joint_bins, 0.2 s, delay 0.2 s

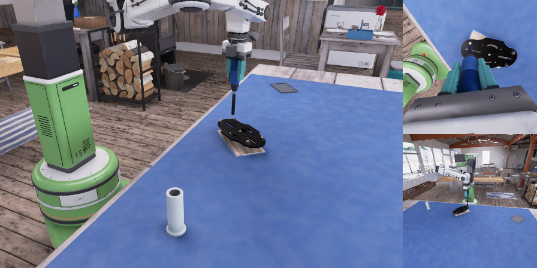R joints 34 106 -98 119 -80 75 6, 663 150 223, 0 0 -100, 97 -25 0, 34. Torso joints 386. Base. Camera 1021 -912 557, -37 81 -46, 91 42 0

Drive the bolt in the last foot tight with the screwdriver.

140 128 129 140 126 126 128 0 128 128 128 128
